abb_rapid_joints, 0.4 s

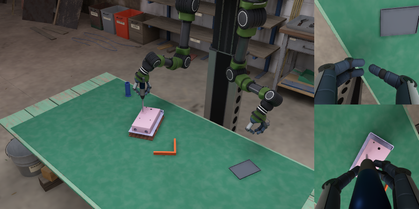R joints -6 1 117 -25 -85 -151, 499 -231 243, -3 -6 -100, -87 49 0, 25, tips 0 -20 144, 12 23 146, -12 21 146. L joints 65 -15 114 41 -100 92, 265 440 134, 0 0 -100, 86 -50 0, 8, tips 0 13 130, 12 -12 130, -12 -12 130. Torso joints 733. Base. Camera 1633 961 1231, -61 -57 -55, -68 73 -1
T_ROB_R: MoveAbsJ [-6.1,1.0,116.7,-25.1,-85.5,-151.0], vmax, fine, tool0;
T_ROB_R: g_MoveTo 25.3;
T_ROB_R: Set_thumb [0.0,-20.4,144.0];
T_ROB_R: Set_index [11.5,23.4,146.0];
T_ROB_R: Set_middle [-11.5,20.6,145.8];
T_ROB_L: MoveAbsJ [64.7,-15.0,113.7,40.6,-99.7,92.0], vmax, fine, tool0;
T_ROB_L: g_MoveTo 7.8;
T_ROB_L: Set_thumb [0.0,12.9,129.9];
T_ROB_L: Set_index [11.5,-12.0,130.2];
T_ROB_L: Set_middle [-11.5,-11.9,130.3];
Set_torso [733.1];
Set_base [0.0,0.0,0.0];

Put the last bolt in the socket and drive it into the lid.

T_ROB_R: MoveAbsJ [-6.2,0.7,116.2,-25.2,-84.8,-150.7], vmax, fine, tool0;
T_ROB_R: g_MoveTo 10.6;
T_ROB_R: Set_thumb [0.0,-2.4,136.6];
T_ROB_R: Set_index [11.5,5.4,140.1];
T_ROB_R: Set_middle [-11.5,7.5,141.1];
T_ROB_L: g_MoveTo 7.9;
T_ROB_L: Set_thumb [0.0,13.1,130.0];
T_ROB_L: Set_index [11.5,-12.1,130.2];
T_ROB_L: Set_middle [-11.5,-12.0,130.2];
Set_base [0.0,0.1,0.0];
